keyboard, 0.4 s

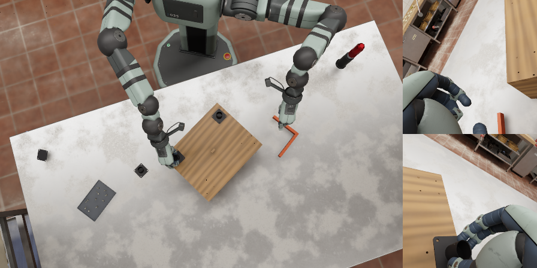R -101 1230 99, 28 96 1, 2 1 -100, 18, tips 13 23 104, 20 54 105, 6 54 106, -8 36 47. L 284 1175 238, 1 100 0, 6 0 100, 16, tips 14 -19 91, 14 -59 92, 6 -36 62, -8 -34 55. Base. Camera 1418, 0 99 15, 100 0 0

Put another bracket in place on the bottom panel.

R> f7 s1 x15 middle 0 -1 0
